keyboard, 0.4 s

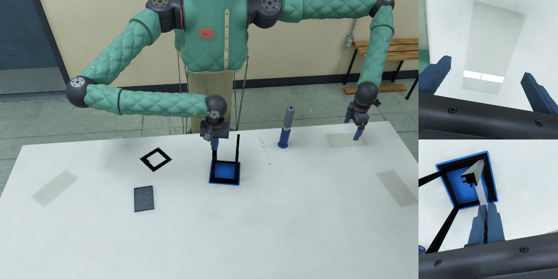R 16 965 897, 0 100 0, -99 0 11, 2. L 648 1042 1075, 1 100 0, 6 0 -100, 105. Base. Camera 1114, 0 72 70, 100 1 0

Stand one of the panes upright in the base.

R> x2
